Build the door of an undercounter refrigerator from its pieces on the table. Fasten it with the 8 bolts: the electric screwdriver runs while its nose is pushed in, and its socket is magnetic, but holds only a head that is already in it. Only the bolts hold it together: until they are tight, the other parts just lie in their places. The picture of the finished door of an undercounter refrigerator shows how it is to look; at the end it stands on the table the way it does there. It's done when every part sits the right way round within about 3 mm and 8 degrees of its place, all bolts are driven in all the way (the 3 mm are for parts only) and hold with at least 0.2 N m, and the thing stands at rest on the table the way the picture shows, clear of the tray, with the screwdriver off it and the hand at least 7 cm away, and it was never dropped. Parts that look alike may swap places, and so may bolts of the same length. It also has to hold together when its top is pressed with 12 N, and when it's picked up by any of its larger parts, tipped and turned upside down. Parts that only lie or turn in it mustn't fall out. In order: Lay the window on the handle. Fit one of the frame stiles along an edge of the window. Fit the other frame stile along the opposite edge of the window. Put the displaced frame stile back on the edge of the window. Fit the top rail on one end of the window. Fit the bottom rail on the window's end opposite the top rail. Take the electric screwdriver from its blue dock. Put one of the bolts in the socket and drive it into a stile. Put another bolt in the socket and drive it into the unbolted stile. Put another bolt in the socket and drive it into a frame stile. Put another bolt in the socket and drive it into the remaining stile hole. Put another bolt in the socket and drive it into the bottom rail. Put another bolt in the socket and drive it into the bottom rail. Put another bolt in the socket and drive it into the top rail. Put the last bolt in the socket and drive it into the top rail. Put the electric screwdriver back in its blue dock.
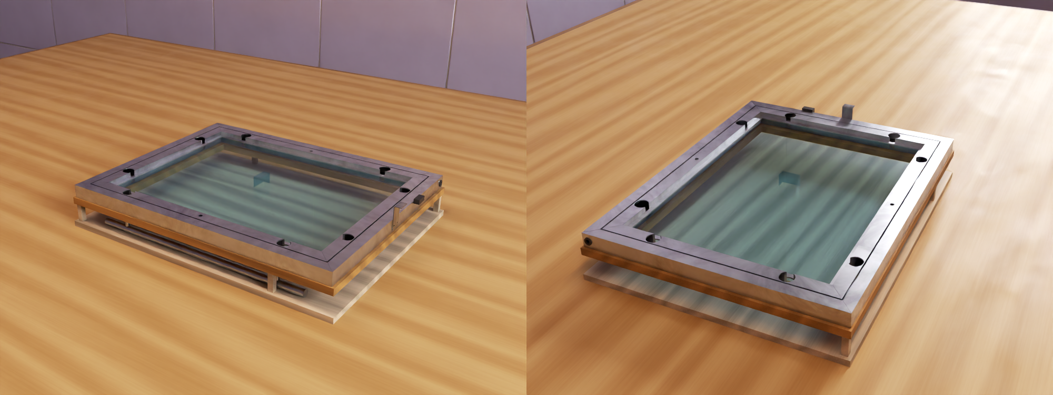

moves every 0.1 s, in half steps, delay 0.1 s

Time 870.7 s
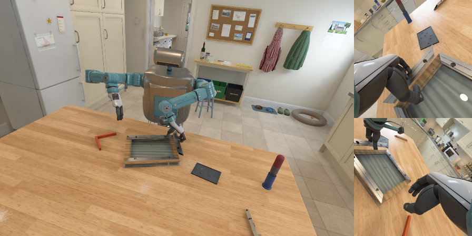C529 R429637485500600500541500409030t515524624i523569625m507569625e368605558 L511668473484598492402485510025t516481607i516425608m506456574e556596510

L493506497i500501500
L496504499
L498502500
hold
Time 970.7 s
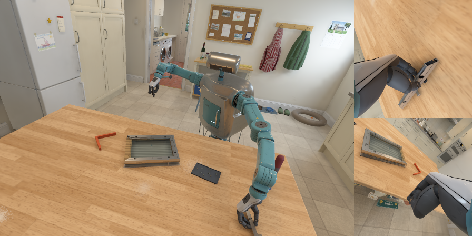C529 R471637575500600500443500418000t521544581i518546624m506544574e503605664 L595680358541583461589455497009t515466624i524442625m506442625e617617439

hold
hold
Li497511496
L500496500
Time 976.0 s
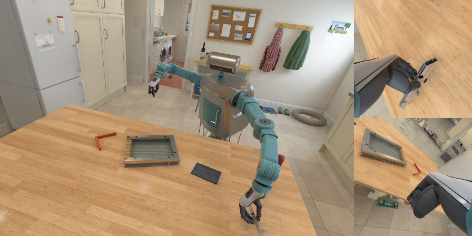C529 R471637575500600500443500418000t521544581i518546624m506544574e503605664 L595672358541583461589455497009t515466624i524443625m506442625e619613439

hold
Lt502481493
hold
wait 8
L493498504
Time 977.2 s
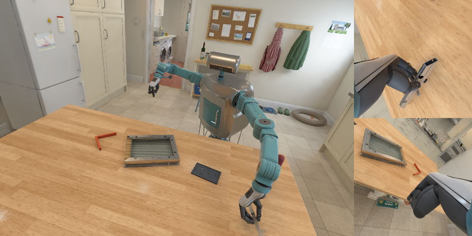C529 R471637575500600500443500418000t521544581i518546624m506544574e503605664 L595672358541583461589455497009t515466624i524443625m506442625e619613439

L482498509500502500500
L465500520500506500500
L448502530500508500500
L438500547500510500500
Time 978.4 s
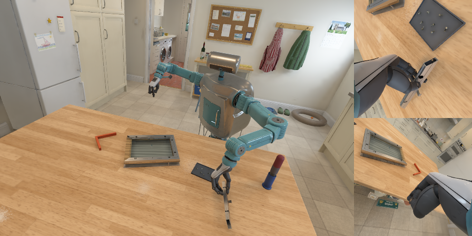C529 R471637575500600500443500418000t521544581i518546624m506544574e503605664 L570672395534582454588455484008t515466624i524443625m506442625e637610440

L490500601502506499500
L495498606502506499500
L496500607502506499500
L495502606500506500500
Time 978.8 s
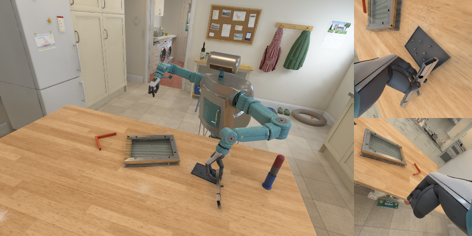C529 R471637575500600500443500418000t521544581i518546624m506544574e503605664 L568672417531582453587455479008t515466624i524443625m506442625e641611441

L493502602500504500500
L495500592502504499500
L495498579502504499500e485492496
L497498560502504499500
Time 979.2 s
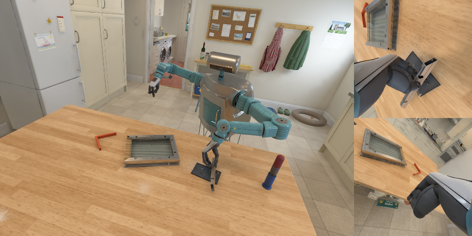C529 R471637575500600500443500418000t521544581i518546624m506544574e503605664 L566672438530582452586455476008t515466624i524443625m506442625e640611441

L498498541
L501500524
L500500509
hold
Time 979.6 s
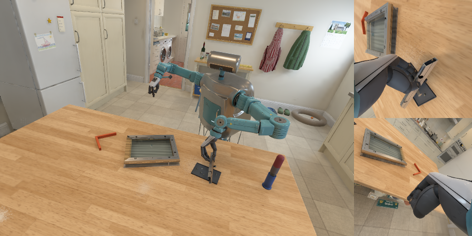C529 R471637575500600500443500418000t521544581i518546624m506544574e503605664 L566672445529582451586455475008t515466624i524443625m506442625e638610441

hold
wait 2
B500499501
B501496507
B503490516
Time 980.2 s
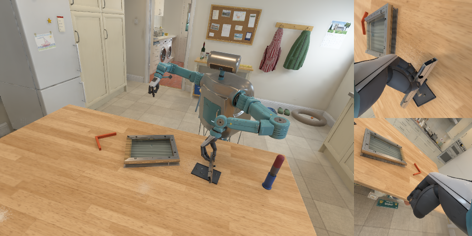C529 R470637574500600500443500418000t521544581i518546624m506544574e502604664 L567672445530583452586455476008t515466624i524443625m506442625e639610441

B505484525
B507479534
B508474543
B510469550
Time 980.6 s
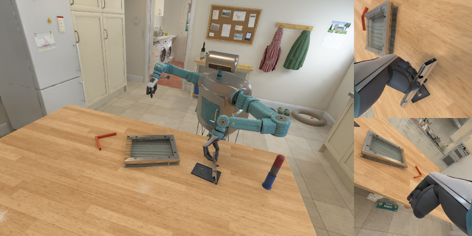C529 R466637567500600500450500413000t521544581i518546624m506544574e487604658 L573672447533583455588455483008t515466624i524443625m506442625e646610450

B512464557
B513461563
B514458569
B516456573
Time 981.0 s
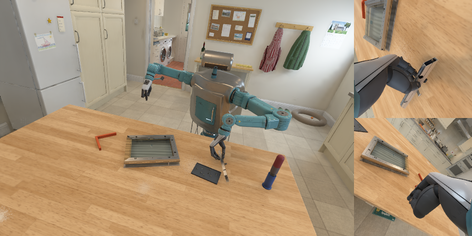C529 R458637551500600500467500406000t521544581i518546624m506544574e461604643 L585672452541583461589455499008t515466624i524443625m506442625e657610470

B517454576
B517452578
B517451579
B517452579
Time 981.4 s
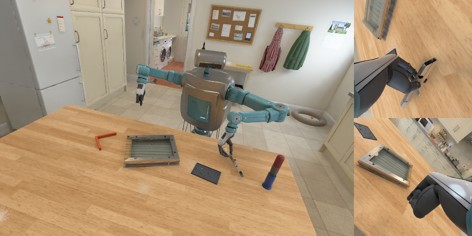C529 R452637527500600500490500400000t521544581i518546624m506544574e433604617 L599672461549583472587455520008t515466624i524443625m506442625e665610496

B517453578
B516454576
B515456572
B515458568
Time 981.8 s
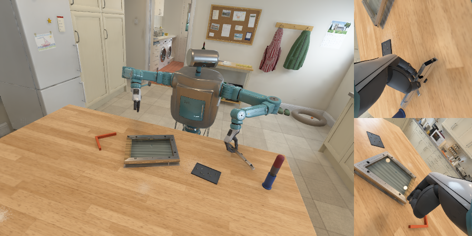C529 R452637503500600500514500401000t521544581i518546624m506544574e413604586 L611672474554583485580455541008t515466624i524443625m506442625e666610523

B514461563
B512465557
B509470549
B508475542
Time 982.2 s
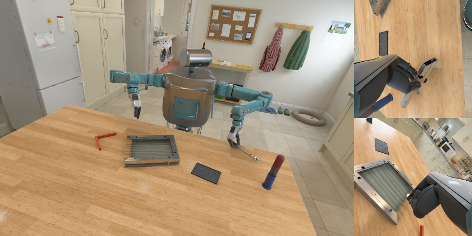C529 R456637484500600500533500406000t521544581i518546624m506544574e402604560 L617672486556583495571455555008t515466624i524443625m506442625e663610543

B506479534
B505484525
B503490515
B501496506
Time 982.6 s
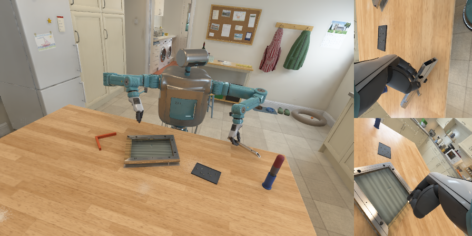C529 R460637475500600500542500409000t521544581i518546624m506544574e399604548 L620672492556583501565455561008t515466624i524443625m506442625e660610552

hold
hold
hold
Lt502482494
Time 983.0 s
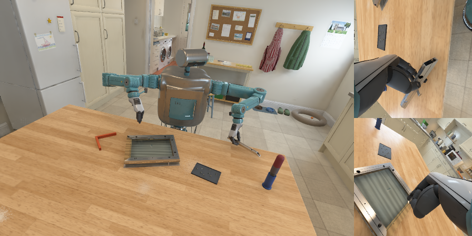C529 R460637475500600500542500409000t521544581i518546624m506544574e399604548 L620672493556583501565455562008t515466624i524443625m506442625e660610552

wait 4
Lt502481493
hold
hold
hold
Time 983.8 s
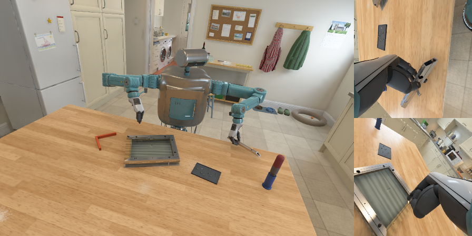C529 R460637475500600500542500409000t521544581i518546624m506544574e399605548 L620672493556583501565455562008t515466624i524443625m506442625e660610552

E495500
E476501
E447502
E413504
E385506
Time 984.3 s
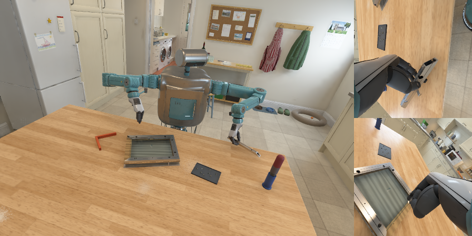C529 R460637475500600500542500409000t521544581i518546624m506544574e399605548 L620672493556583501565455562008t515466624i524443625m506442625e660610552

E367507
E361507
E368507
E388506
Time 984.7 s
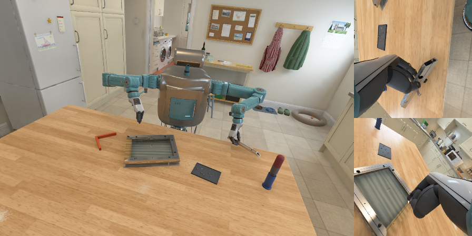C529 R460637475500600500542500409000t521544581i518546624m506544574e399604548 L620672493556583501565455562008t515466624i524443625m506442625e660610552

E419505
hold
hold
hold
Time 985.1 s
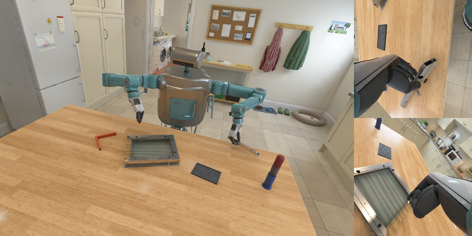C529 R460637475500600500542500409000t521544581i518546624m506544574e399604548 L620672493556583501565455562008t515466624i524443625m506442625e660610552

hold
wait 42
Lm499509495
hold
hold
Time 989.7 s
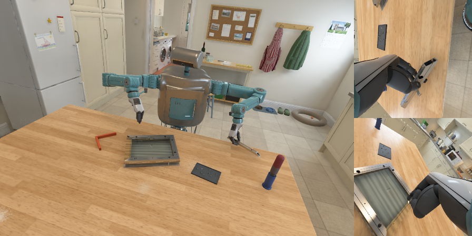C529 R460637475500600500542500409000t521544581i518546624m506544574e399605548 L620672493556583501565455562008t515466624i524443625m506443625e660610552

Lm500509496
hold
hold
hold
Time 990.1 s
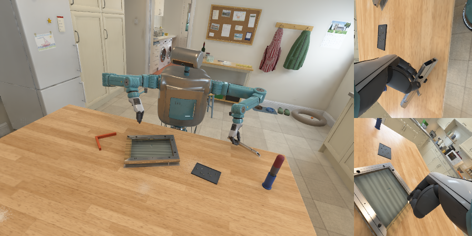C529 R460637475500600500542500409000t521544581i518546624m506544574e399605548 L620672493556583501565455562008t515466624i524443625m507443625e660610552

hold
hold
hold
hold
hold
hold
hold
Lt503481493
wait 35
Lt502481493
hold
hold
hold
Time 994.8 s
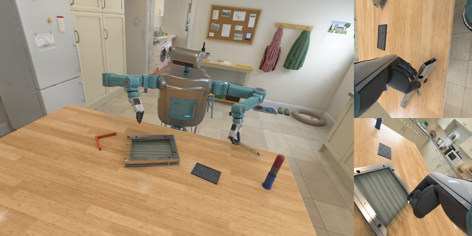C529 R460637475500600500542500409000t521544581i518546624m506544574e399605548 L620672493556583501565455562008t515466624i524443625m506443625e660610552

Rt500500504i499506502
Rt499497520i497523504
Rt496478539i497536504
Rt495454539i498545500
Rt496451524i500541496
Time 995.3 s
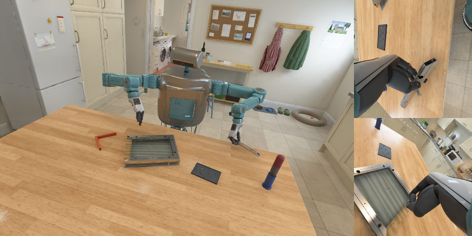C529 R460637475500600500542500409019t517527618i515577629m506544574e399605548 L620672493556583501565455562008t515466624i524443625m506443625e660610552

Rt498464506i501525496
Rt499481498i500515496
hold
hold
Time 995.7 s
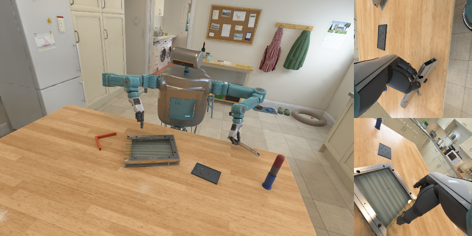C529 R460637475500600500542500409070t515489623i515603625m506544574e399605548 L620672493556583501565455562008t515466624i524443625m507443625e660610552

Ri500502499
hold
E505495
E525477
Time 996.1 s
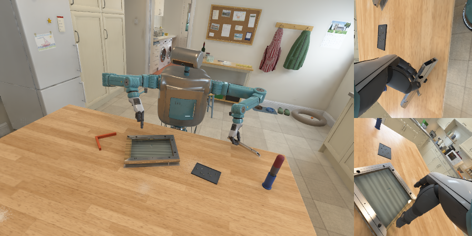C529 R460637475500600500542500409070t515488623i515602625m506544574e399605548 L620672493556583501565455562008t515466624i524443625m507443625e660610552

E552453
E572436
E572436
E551455
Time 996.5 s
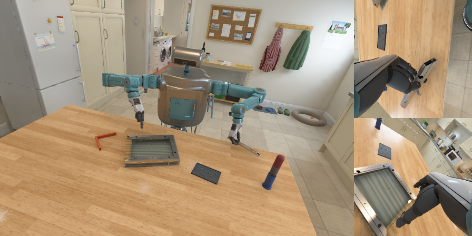C529 R460637475500600500542500409070t515488623i515601625m506544574e399605548 L620672493556583501565455562008t515466624i524443625m507443625e660610552

Lm499508496
hold
hold
hold
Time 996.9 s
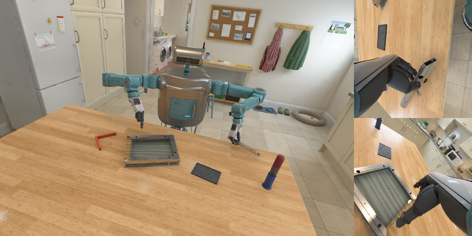C529 R460637475500600500542500409070t515488623i515601625m506544574e399605548 L620672493556583501565455562008t515466624i524443625m506442625e660610552

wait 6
R502500500t500503501i500497500 L500496500
R506498499496496501500t500509501i500491500 L500486500
R512496500492492503500t500511501i500490500 L498472498
R520492501486488504500t500512501 L492458497501496504500
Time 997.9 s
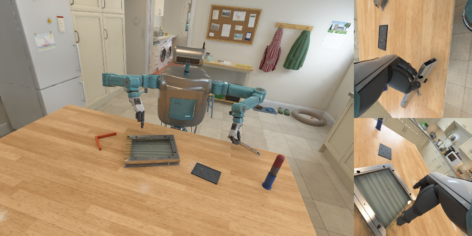C529 R461637475499600497545498410057t515496624i515592626m506544574e399605548 L620669492556583501565455562008t515466624i524443625m506442625e660609552

R530488500482486504500t500510498i500493491 L479448493503492508500
R536486499478482505500t500511491i500489483 L464444485506486511500
R540484499474478505500t500512485i501489483 L451446476506480515500
R542484499474476505500t501510484i501492489 L438452472507476519500
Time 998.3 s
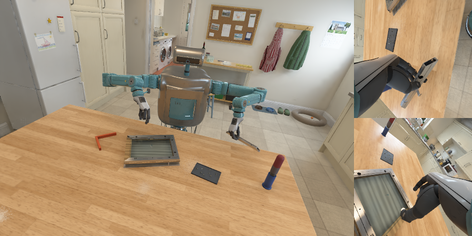C529 R469633474497598479558485420033t515512614i516578609m506544574e399605547 L610657489547588510561459568008t515466624i524443625m506442625e658606546

R544484500475476507500t501509489i501497496 L432458471507472521500
R545484502473478508500t500504495i500498499 L428462471509472523500e467476446
R543482503472478506500t500503498i500499500 L425462469507472525500
R542482501474476505500i500499500 L423462470507472523500
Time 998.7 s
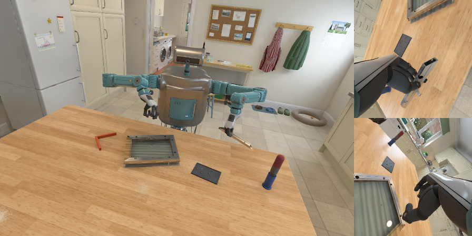C529 R478630474497592462570475433026t516518607i516575607m506544574e400604545 L596649484530593522554464576008t515466624i524443625m506442625e651601535

R542484499475476507500t500504499i500497499m500500498 L423464470507472523500
R540486497475478507500t500504499i500496499m500500497 L427464469507472523500
R540484499472478506500t501500500i500500501m500500501 L428464471507472525500
R542484499472476506500t500498501m500500502 L428464473507472525500e465482466
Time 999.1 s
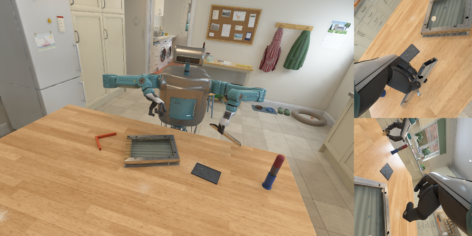C529 R487626473500583445581468451021t516522606i517572607m506544572e402605542 L579642478508595531543468584008t515466624i524443625m506442625e643599525

R544484498474476505500m500500502e508500485 L426464473507472523500
R542484499474478505500i500501500 L426464473507472523500
R540482501472478506500 L426464473507472523500
R540486499475476507500 L428468473507472523500
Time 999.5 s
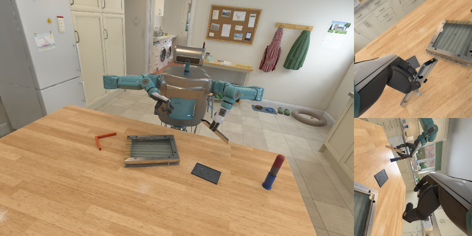C529 R496622473507571430589464472025t516519607i516574608m506544574e404605539 L562634473485592536530469590008t515466624i524443625m506443625e635595519

R542486495475476507500 L428466473507472525500
R542484497475478507500 L428464475507472525500
R540486499474478505500 L428462475507472523500
R534488498476480505500 L428462473507472523500
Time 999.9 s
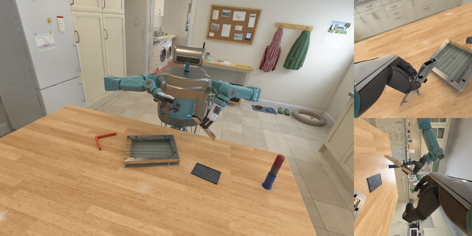C529 R505619472516558420594466494025t516519607i516574608m506544574e406606534 L545626467462585536517468593008t515466624i524443625m506443625e627594513

R528490498480484505500 L428464473507472523500
R520492499486488504500 L428464477507472523500
R512494500492492501500 L429464479507472523500e462486485
L428464477507472525500
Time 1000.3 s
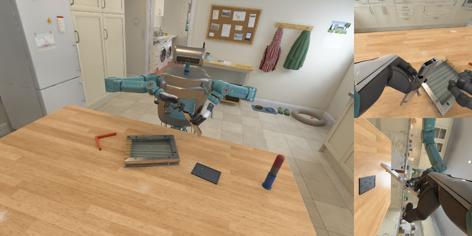C529 R510617471522550416595469506025t516519607i516574608m506544574e408607532 L529618462441575531503465593008t515466624i524443625m506443625e618592509

L430466477507472523500
L435468478507476521500
R500500500 L445476483504480518500
L462486487504486512500
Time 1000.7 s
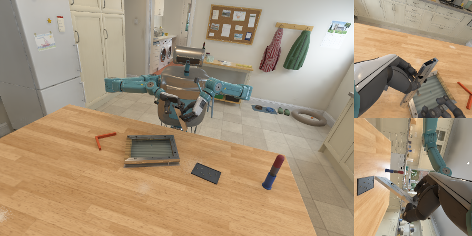C529 R510617471522549416595468507025t516519607i516574608m506544574e408607532 L514611457426563522493459591008t515466624i524443625m506443625e609591506

L479490491501490508500
L490494497
hold
hold
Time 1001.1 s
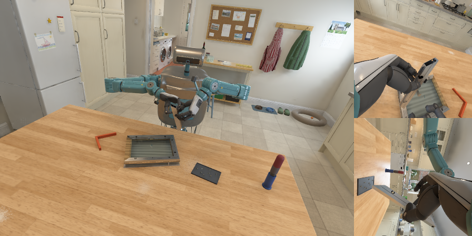C529 R510617471523549416595468507025t516519607i516574608m506544574e408607532 L511610456423561519490459591008t515466624i524443625m506443625e607590506

hold
Lt502481493
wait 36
Li498511496
hold
hold
Lm500508497
hold
hold
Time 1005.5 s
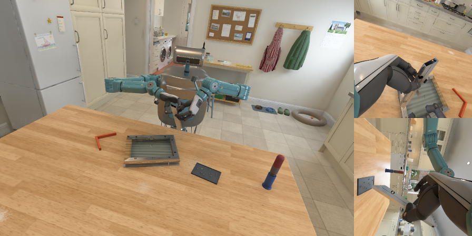C529 R510617471522549416595468507025t516519607i516574608m506544574e408607532 L511610456423561519490459591008t515466624i524443625m506442625e607590506

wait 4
Lm499509496
hold
hold
hold
R501502496
R503506492
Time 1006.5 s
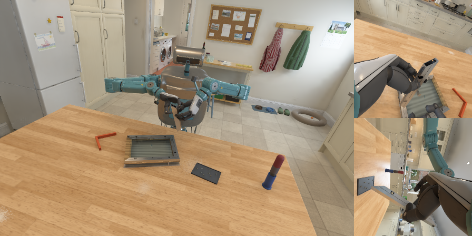C529 R510617471522549416595468507025t516519607i516574608m506544574e408607532 L511610456423561519490459591008t515466624i524443625m506442625e607590506

R506512481
R509518473498498500500
R510522466e514504484
R511524464
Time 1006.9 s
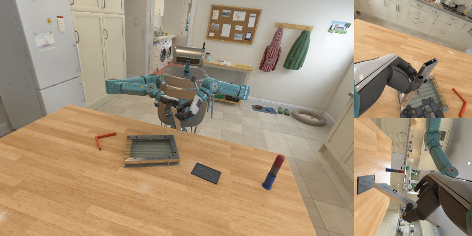C529 R511620465523549416595469508025t516519607i516574608m506544574e410608529 L511610456423561519490459591008t515466624i524443625m506442625e607590506

R510520468
R507518477498500502500
R504510485
R503506492500500500500 L500500500
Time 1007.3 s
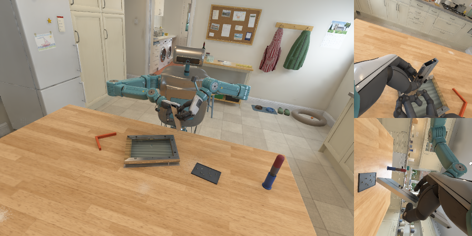C529 R513624460523548415595469508025t516519607i516574608m506544574e413610526 L511610456423561519490459591008t515466624i524443625m506442625e607590506

hold
hold
Rt500501500i500499500
Rt501505500i501495500 Lt503481494
hold
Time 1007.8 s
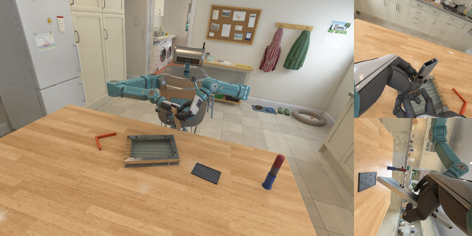C529 R513624460523549416595469508023t516520607i517573608m506544574e413610526 L511610456423561519490459591008t515466624i524443625m506442625e607590506

Rt501503500i501495500
Rt500503500i500495500 Lt503481493
R502500500i500495500
Rt500502500i500495500
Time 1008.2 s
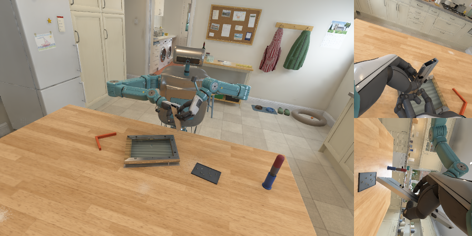C529 R513624460523548416595469508015t517525607i517567608m506544574e413610526 L511610456423561519490459591008t515466624i524443625m506442625e607590506

R500500500t501503499i501495500
Rt500500499i500499499 Lm499509495
Rt501504498i501496498m500500498
Rt500508497i501493496m500500497
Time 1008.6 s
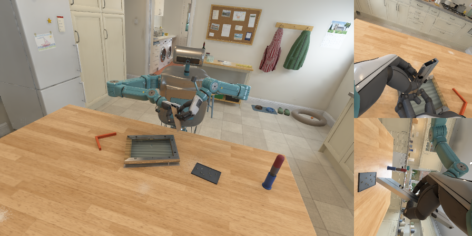C529 R513624460523548416595469508014t517525607i518565607m506544574e413610526 L511610456423561519490459591008t515466624i524443625m506442625e607590506

Rt501510496i502491496m500500497
Rt501510496i502489496m500500497 Lm500509496
Ri502490496m500500497
Rt500508497i501491497m500500497
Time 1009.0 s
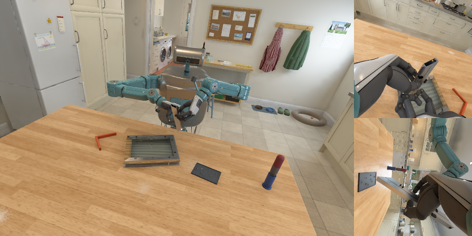C529 R513624460523548416595469508013t518526607i518564608m506544570e413610526 L511610456423561519490459591008t515466624i524443626m506442625e607590506

Rt500506497i501493497m500500497
Rm500500497
Rt500507497i501492497m500500497
Rt500507496m500501498
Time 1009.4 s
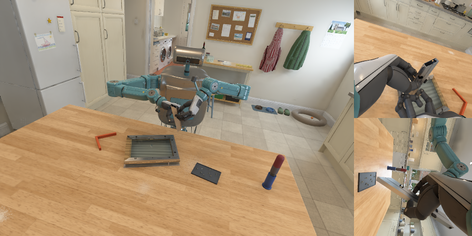C529 R513624460523548416595469508012t517527607i518564608m506544566e413610526 L511610456423561519490459591008t515466624i524443626m507442625e607590506

Rt500508496i501491496m500501498 Lt504481493
hold
Rt501509495i502490495
Rm500500499
hold
Rm500500499
